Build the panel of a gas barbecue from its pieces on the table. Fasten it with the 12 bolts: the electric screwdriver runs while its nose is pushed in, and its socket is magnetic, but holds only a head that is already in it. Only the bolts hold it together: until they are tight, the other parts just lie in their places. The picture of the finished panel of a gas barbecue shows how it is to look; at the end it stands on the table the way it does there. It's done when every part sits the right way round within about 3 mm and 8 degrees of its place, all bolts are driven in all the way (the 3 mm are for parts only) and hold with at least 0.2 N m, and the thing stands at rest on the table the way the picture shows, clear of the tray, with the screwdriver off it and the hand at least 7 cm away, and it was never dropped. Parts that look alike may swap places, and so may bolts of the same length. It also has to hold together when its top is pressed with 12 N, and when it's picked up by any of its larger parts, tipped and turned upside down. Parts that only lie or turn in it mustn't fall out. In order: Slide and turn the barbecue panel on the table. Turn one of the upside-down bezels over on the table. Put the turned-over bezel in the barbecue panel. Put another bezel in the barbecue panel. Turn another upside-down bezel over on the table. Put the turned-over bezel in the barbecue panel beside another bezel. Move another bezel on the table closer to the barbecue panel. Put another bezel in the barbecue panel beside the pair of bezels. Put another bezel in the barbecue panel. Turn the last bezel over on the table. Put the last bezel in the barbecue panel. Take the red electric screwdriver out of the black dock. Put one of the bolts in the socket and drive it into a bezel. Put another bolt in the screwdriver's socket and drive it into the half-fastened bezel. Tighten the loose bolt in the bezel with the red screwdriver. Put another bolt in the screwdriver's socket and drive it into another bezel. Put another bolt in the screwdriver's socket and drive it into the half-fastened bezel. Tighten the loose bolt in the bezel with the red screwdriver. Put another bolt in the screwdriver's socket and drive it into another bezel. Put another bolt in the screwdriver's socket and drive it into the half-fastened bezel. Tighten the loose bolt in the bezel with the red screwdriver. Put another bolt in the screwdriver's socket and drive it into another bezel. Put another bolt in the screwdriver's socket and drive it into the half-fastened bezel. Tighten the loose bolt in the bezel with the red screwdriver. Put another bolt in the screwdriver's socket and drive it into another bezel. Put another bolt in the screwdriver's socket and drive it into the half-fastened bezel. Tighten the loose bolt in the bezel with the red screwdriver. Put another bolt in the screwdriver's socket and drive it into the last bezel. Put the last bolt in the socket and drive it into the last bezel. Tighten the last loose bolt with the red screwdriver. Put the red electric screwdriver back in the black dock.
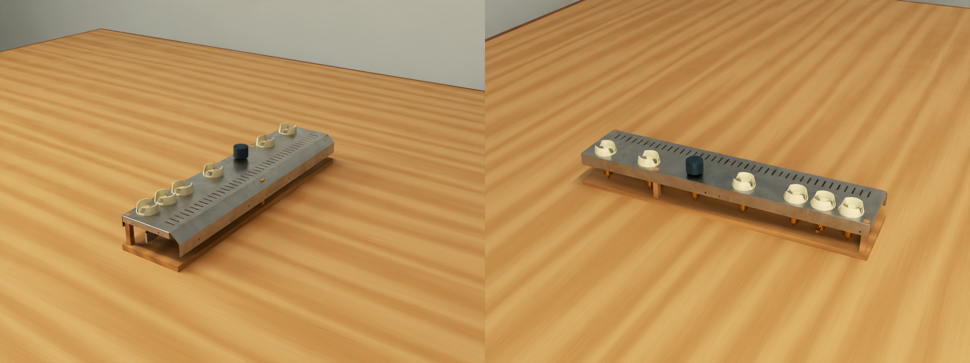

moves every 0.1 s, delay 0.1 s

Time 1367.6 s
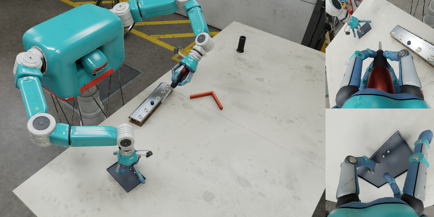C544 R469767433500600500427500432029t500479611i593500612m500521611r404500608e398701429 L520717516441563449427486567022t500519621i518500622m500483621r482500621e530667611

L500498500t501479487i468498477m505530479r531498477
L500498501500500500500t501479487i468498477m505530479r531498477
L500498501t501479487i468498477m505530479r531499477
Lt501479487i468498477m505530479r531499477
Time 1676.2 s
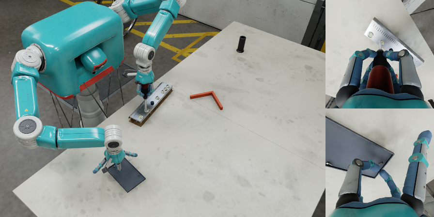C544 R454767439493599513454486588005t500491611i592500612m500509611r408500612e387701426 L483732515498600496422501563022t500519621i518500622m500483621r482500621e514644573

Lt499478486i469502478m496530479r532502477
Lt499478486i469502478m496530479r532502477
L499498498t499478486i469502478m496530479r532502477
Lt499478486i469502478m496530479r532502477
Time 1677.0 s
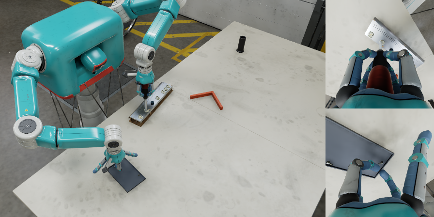C544 R454767439493599513454486588005t500491611i592500612m500509611r408500612e387701426 L484732514498600496422501563022t500519621i518500622m500483621r482500621e514644573

Lt499478486i469502478m496530479r532502477
Lt499478486i469502478m496530479r532502477
Lt499478486i469502478m496530479r532502477
Lt499478486i469502478m496530479r532502477
Lt499478486i469502478m496530479r532502477
L500499501t499478486i469502478m496530479r532502477
Lt499478486i469502478m496530479r532502477
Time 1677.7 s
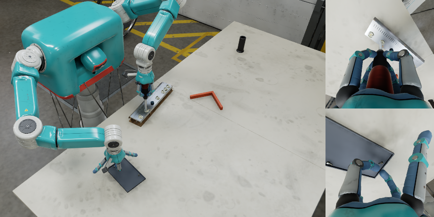C544 R454767439493599513454486588005t500491611i592500612m500509611r408500612e387701426 L483732514498600496422501563022t500519621i518500622m500483621r482500621e514644573

Lt499478486i469502478m496530479r532502477
Lt499478486i469502478m496530479r532502477
Lt499478486i469502478m496530479r532502477
Lt499478486i469502478m496530479r532502477
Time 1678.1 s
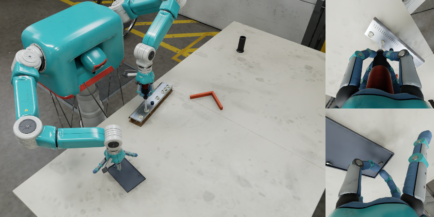C544 R454767439493599513454486588005t500491611i592500612m500509611r408500612e387701426 L484732514498600496422501563022t500519621i518500622m500483621r482500621e514644573

Lt499478486i469502478m496530479r532502477
Lt499478486i469502478m496530479r532502477
Lt499478486i469502478m496530479r532502477
Lt499478486i469502478m496530479r532502477
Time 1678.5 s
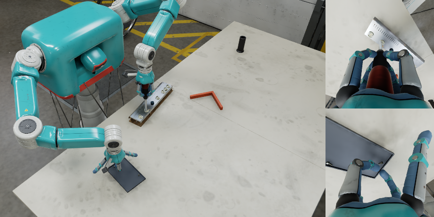C544 R454767439493599513454486588005t500491611i592500612m500509611r408500612e387701426 L484732514498600496422501563022t500519621i518500622m500483621r482500621e514644573

Lt499478486i469502478m496530479r532502477
Lt499478486i469502478m496530479r532502477
Lt499478486i469502478m496530479r532502477
Lt499478486i469502478m496530479r532502477
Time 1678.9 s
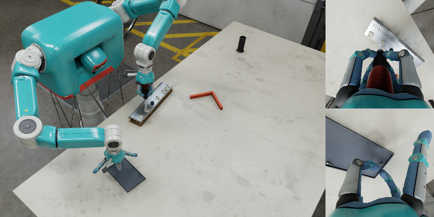C544 R454767439493599513454486588005t500491611i592500612m500509611r408500612e387701426 L484732514498600496422501563022t500519621i518500622m500483621r482500621e514644573

Lt499478486i469502478m496530479r532502477
Lt499478486i469502478m496530479r532502477
Lt499478486i469502478m496530479r532502477
Lt499478486i469502478m496530479r532502477
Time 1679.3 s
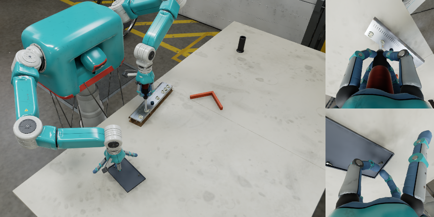C544 R454767439493599513454486588005t500491611i592500612m500509611r408500612e387701426 L484732514498600496422501563022t500519621i518500622m500483621r482500621e514644573

Lt499478486i469502478m496530479r532502477
Lt499478486i469502478m496530479r532502477
Lt499478486i469502478m496530479r532502477
Lt499478486i469502478m496530479r532502477
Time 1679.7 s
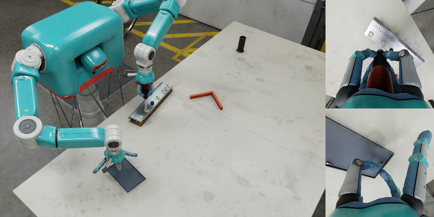C544 R454767439493599513454486588005t500491611i592500612m500509611r408500612e387701426 L484732514498600496422501563022t500519621i518500622m500483621r482500621e514644573

Lt499478486i469502478m496530479r532502477
Lt499478486i469502478m496530479r532502477
Lt499478486i469502478m496530479r532502477
Lt499478486i469502478m496530479r532502477
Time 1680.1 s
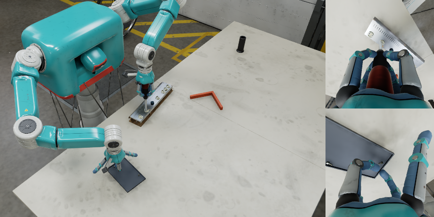C544 R454767439493599513454486588005t500491611i592500612m500509611r408500612e387701426 L484732514498600496422501563022t500519621i518500622m500483621r482500621e514644573

Lt499478486i469502478m496530479r532502477
Lt499478486i469502478m496530479r532502477
Lt499478486i469502478m496530479r532502477
Lt499478486i469502478m496530479r532502477
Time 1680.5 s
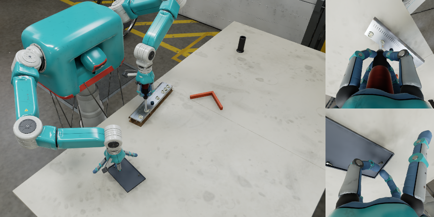C544 R454767439493599513454486588005t500491611i592500612m500509611r408500612e387701426 L484732514498600496422501563022t500519621i518500622m500483621r482500621e514644573

Lt499478486i469502478m496530479r532502477
Lt499478486i469502478m496530479r532502477
Lt499478486i469502478m496530479r532502477
Lt499478486i469502478m496530479r532502477
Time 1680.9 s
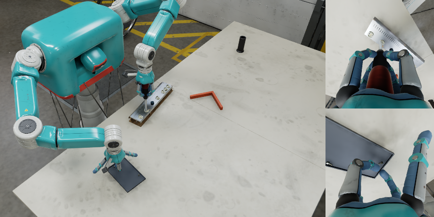C544 R454767439493599513454486588005t500491611i592500612m500509611r408500612e387701426 L484732514498600496422501563022t500519621i518500622m500483621r482500621e514644573

Lt499478486i469502478m496530479r532502477
Lt499478486i469502478m496530479r532502477
Lt499478486i469502478m496530479r532502477
Lt499478486i469502478m496530479r532502477
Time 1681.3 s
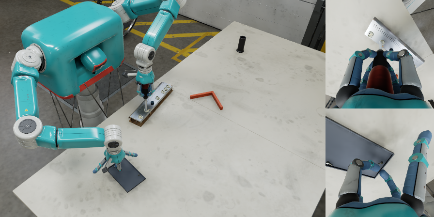C544 R454767439493599513454486588005t500491611i592500612m500509611r408500612e387701426 L484732514498600496422501563022t500519621i518500622m500483621r482500621e514644573

Lt499478486i469502478m496530479r532502477
Lt499478486i469502478m496530479r532502477
Lt499478486i469502478m496530479r532502477
Lt499478486i469502478m496530479r532502477
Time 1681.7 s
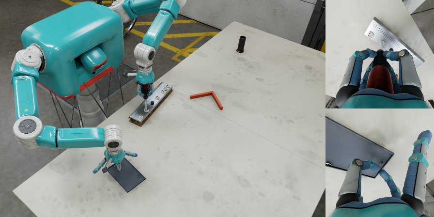C544 R454767439493599513454486588005t500491611i592500612m500509611r408500612e387701426 L484732514498600496422501563022t500519621i518500622m500483621r482500621e514644573

Lt499478486i469502478m496530479r532502477
Lt499478486i469502478m496530479r532502477
Lt499478486i469502478m496530479r532502477
Lt499478486i469502478m496530479r532502477
